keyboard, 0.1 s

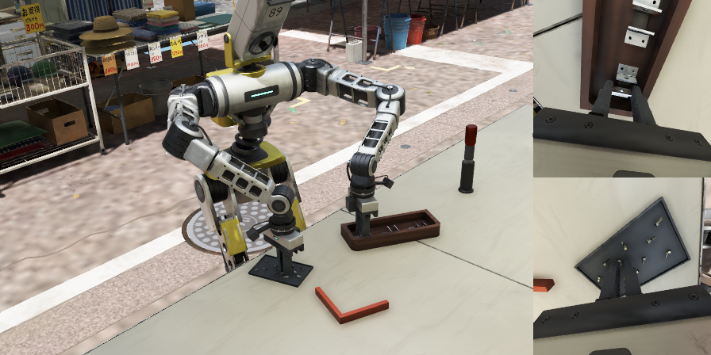R -8 915 1331, 0 100 0, -61 0 80, 9. L 217 894 1464, 0 100 0, 22 0 -97, 29. Base. Camera 930, -3 43 90, 100 6 0

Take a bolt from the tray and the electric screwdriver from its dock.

R> x3 L> x3
